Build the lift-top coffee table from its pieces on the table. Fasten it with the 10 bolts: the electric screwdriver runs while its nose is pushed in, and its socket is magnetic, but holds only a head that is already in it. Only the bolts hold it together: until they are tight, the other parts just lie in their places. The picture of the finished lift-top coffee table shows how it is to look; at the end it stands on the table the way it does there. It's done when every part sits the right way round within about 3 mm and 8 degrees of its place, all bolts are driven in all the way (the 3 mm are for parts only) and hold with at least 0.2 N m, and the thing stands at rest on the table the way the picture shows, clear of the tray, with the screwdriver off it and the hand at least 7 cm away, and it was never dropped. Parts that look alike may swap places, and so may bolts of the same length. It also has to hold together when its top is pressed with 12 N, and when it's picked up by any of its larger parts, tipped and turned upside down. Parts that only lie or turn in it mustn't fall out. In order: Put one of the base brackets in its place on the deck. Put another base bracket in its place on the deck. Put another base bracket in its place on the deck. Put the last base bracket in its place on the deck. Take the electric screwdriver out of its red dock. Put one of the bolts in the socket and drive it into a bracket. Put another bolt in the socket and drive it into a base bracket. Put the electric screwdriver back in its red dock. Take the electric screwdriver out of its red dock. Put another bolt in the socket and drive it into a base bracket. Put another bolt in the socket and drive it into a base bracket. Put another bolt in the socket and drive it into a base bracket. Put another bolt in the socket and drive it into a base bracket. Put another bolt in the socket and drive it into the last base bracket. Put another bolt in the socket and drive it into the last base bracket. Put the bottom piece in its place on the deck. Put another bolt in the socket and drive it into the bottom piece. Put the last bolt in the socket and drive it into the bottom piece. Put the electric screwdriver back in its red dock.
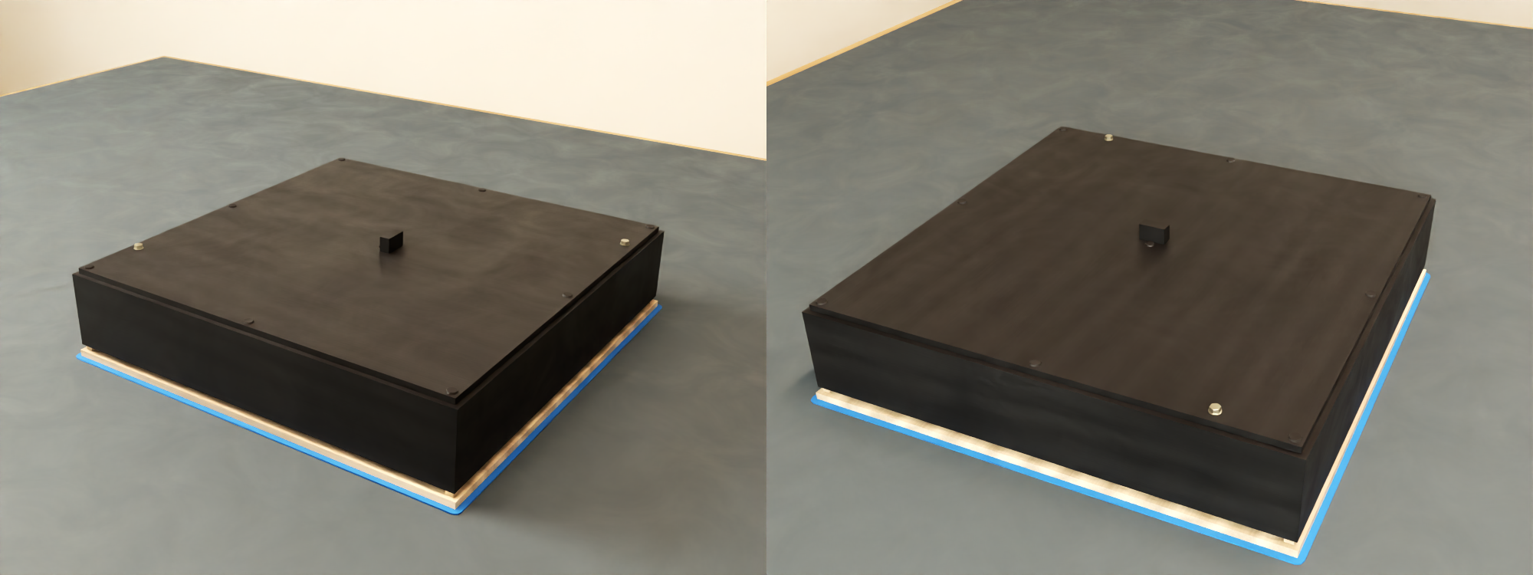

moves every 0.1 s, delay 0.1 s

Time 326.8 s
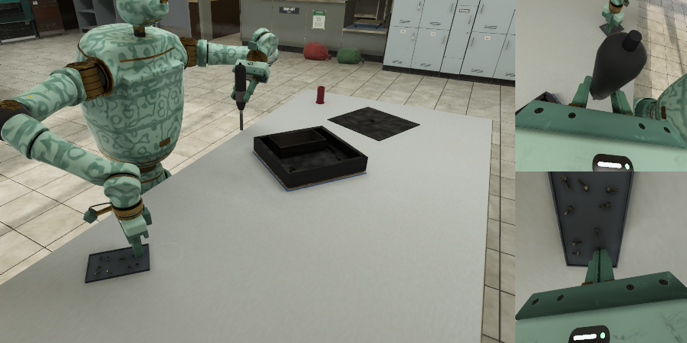C530 R425661423501600501446500584002e360576439 L486591522464566435413500549035e506581626

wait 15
R500500501
R500497501 L499497501
R501491504500497498500
R503484508501493496500 L500497501
R507480515502488494500
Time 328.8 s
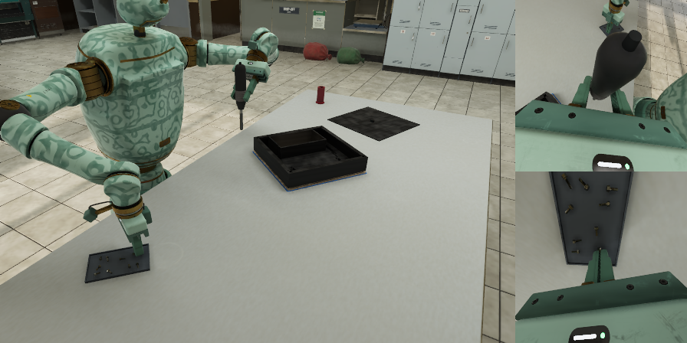C530 R425660424502600501445500583002e359576439 L486591522463566435413500549035e506581626

R512479522502481491500
R515481529501475489500
R517484534500471486500
R518488536499469484500 L499500501
